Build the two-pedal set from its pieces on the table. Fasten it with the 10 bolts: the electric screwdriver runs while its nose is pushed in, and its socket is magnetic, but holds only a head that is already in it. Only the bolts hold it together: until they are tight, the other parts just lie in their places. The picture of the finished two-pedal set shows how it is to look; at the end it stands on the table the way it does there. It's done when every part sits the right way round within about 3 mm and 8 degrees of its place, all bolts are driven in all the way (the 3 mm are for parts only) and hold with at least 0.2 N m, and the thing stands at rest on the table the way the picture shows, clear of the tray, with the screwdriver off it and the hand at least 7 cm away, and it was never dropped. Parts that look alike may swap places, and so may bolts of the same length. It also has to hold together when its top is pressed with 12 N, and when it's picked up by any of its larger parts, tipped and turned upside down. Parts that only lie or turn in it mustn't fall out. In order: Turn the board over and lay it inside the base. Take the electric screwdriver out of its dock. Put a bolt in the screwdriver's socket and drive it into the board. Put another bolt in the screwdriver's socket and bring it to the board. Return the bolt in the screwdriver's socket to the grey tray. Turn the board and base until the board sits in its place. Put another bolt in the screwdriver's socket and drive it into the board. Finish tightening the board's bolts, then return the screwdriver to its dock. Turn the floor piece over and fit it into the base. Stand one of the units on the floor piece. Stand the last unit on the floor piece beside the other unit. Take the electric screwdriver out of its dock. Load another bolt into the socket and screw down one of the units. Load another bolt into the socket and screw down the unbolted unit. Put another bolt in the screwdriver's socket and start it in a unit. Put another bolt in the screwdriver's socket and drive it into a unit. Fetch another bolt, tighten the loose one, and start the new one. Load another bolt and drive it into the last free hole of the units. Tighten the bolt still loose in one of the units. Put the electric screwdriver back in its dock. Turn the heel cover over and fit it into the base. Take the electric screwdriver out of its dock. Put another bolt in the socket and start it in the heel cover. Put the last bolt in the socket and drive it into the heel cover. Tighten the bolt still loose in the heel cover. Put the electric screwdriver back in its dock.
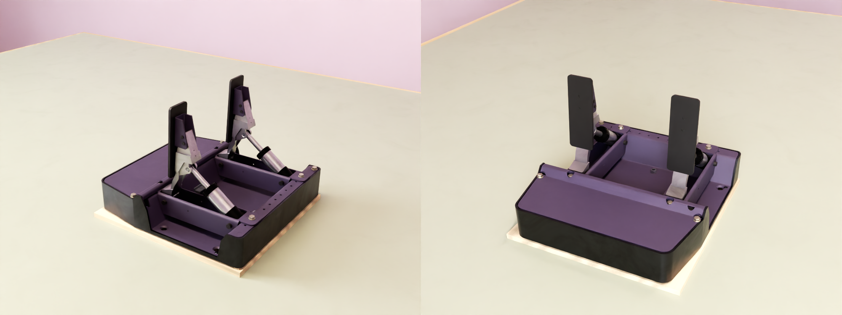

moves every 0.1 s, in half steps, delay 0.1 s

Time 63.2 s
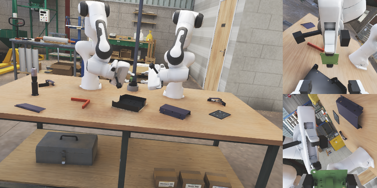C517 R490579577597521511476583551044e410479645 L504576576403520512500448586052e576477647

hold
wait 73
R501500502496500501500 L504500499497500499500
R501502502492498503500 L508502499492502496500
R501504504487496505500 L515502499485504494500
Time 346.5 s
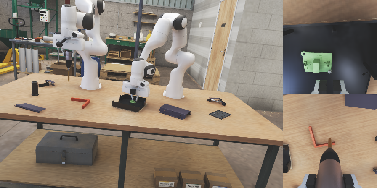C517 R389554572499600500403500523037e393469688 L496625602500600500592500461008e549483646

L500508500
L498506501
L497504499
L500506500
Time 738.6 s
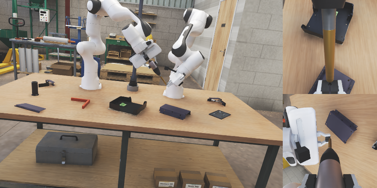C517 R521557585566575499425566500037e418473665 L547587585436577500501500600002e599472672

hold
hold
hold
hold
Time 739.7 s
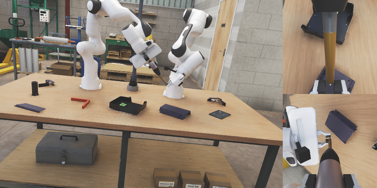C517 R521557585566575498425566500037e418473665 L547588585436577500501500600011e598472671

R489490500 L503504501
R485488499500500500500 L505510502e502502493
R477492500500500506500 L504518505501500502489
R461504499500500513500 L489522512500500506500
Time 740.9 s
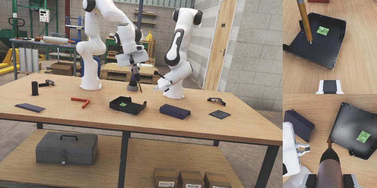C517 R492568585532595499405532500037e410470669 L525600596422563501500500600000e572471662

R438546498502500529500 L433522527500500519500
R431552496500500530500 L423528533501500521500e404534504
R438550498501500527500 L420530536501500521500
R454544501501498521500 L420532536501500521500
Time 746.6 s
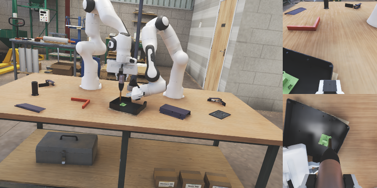C517 R472585585500600499400500500037e411471665 L480619612406534500500500600000e522494665

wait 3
R500502500
R500506500
R499510503
R499512503
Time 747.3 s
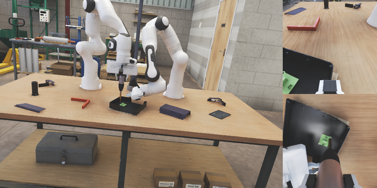C517 R472586585500600499400500500037e412472665 L480619612406535500500500600000e522494665

R499512503
R500508500
R500504500
R500502500
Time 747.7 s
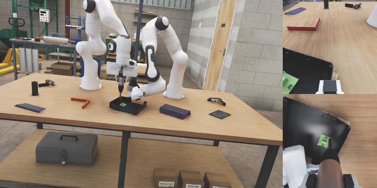C517 R472589585500600499400500500037e413472664 L480619612406535500500500600000e522494665

R500502500
hold
R498502501
hold
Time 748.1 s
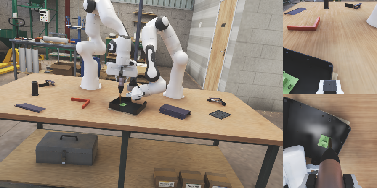C517 R472589585500600499400500500037e413472664 L480619612406534500500500600000e522494665

hold
hold
hold
R500504500
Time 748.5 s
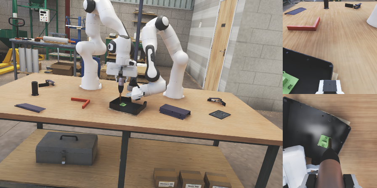C517 R472589585501600499400501500037e413472664 L480619612406534500500500600000e522494665

hold
hold
hold
hold
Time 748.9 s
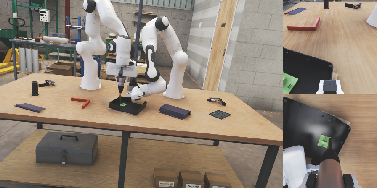C517 R472589585501600499400501500037e413472664 L480619612406534500500500600000e522494665

hold
hold
hold
hold
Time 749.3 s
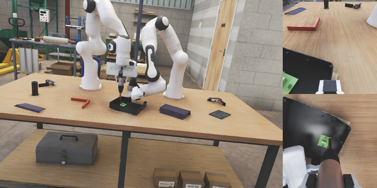C517 R472589585500600499400500500037e413472664 L480619612406534500500500600000e522494665

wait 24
R498500501
R498498501
R500498500
R502496499
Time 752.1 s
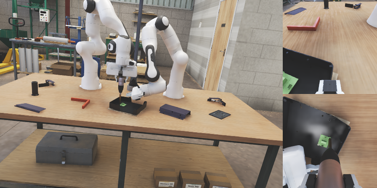C517 R471589585500600499400500500037e413472664 L480619612406534500500500600000e522494665

hold
R501496497
R501498497
R501500497
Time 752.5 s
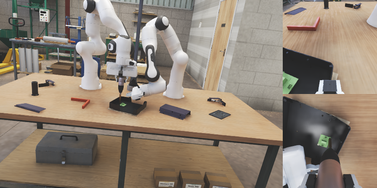C517 R472589585500600499400500500037e413472664 L480619612406534500500500600000e522494665

R500502500
R500502500
hold
R500500500
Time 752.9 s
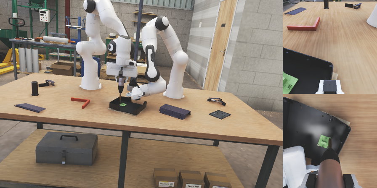C517 R472590585500600499400500500037e413472663 L480619612406535500500500600000e522494665

hold
hold
R498498501
hold
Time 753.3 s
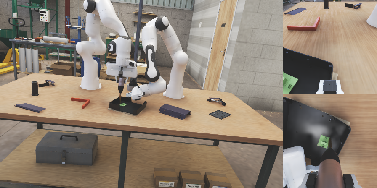C517 R472590585500600499400500500037e413472663 L480619612406534500500500600000e522494665

hold
hold
hold
hold
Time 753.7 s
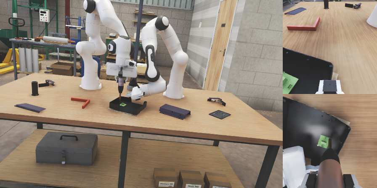C517 R471590585500600499400500500037e413472663 L480619612406534500500500600000e522494665

hold
hold
hold
hold
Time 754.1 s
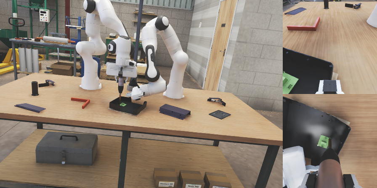C517 R471590585500600499400500500037e413472663 L480619612406534500500500600000e522494665

hold
hold
hold
hold
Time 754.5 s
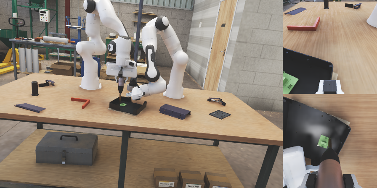C517 R471590585500600499400500500037e413472663 L480619612406534500500500600000e522494665

hold
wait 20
R501498497
R501500497
hold
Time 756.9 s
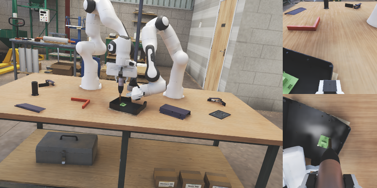C517 R472590585500600499400500500037e413472663 L480619612406535500500500600000e522494665

R500502500
hold
R501500502
hold
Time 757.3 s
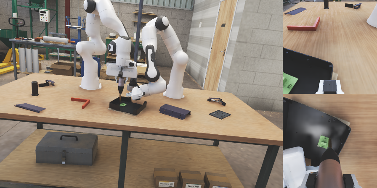C517 R472590585500600499400500500037e414472663 L480619612406535500500500600000e522494665

hold
hold
hold
hold
hold
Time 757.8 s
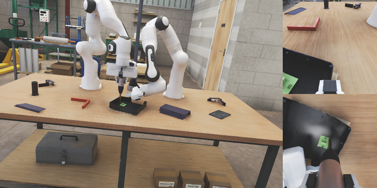C517 R472591585500600499400500500037e414472663 L480619612406534500500500600000e522494665

hold
hold
hold
hold
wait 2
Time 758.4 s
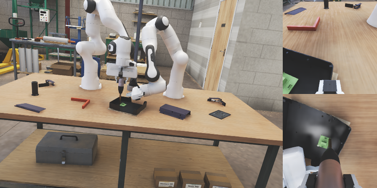C517 R472591585500600499400500500037e414472663 L480619612406534500500500600000e522494665

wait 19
R499500498
hold
hold
R499500498
hold
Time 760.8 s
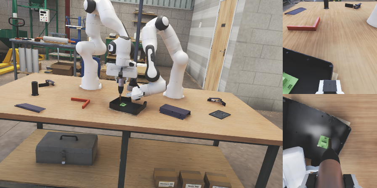C517 R472591585500600500400500500037e414472663 L480619612406535500500500600000e522494665

hold
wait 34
R500502500
L500502500
R501502502
